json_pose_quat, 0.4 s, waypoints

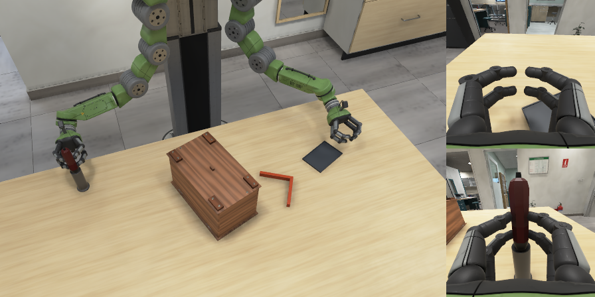R 434 -619 914, 100 -1 9, -1 -100 -3, 18, tips 19 -18 145, 18 16 145, -18 16 145, -18 -18 145. L 652 425 859, 97 0 -26, 0 -100 0, 12, tips 18 14 131, 18 -14 130, -18 -14 130, -18 14 130. Base. Camera 1420 -403 1988, -61 23 -76, 34 94 0
{"right": {"position": [0.434, -0.619, 0.914], "rotation": [0.007, -0.676, 0.012, -0.737], "gripper": 0.018, "thumb": [0.019, -0.018, 0.145], "index": [0.018, 0.016, 0.145], "middle": [-0.018, 0.016, 0.145], "ring": [-0.018, -0.018, 0.145]}, "left": {"position": [0.652, 0.425, 0.859], "rotation": [0.001, -0.793, 0.002, -0.610], "gripper": 0.012, "thumb": [0.018, 0.014, 0.131], "index": [0.018, -0.014, 0.130], "middle": [-0.018, -0.014, 0.130], "ring": [-0.018, 0.014, 0.130]}, "base": [0.000, 0.000, 0.000]}

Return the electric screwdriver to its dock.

{"right": {"position": [0.434, -0.619, 0.911], "rotation": [0.007, -0.676, 0.011, -0.737], "gripper": 0.003, "thumb": [0.019, 0.004, 0.135], "index": [0.018, -0.015, 0.128], "middle": [-0.018, -0.015, 0.128], "ring": [-0.018, 0.015, 0.128]}, "left": {"position": [0.652, 0.426, 0.859], "index": [0.018, -0.013, 0.131]}}
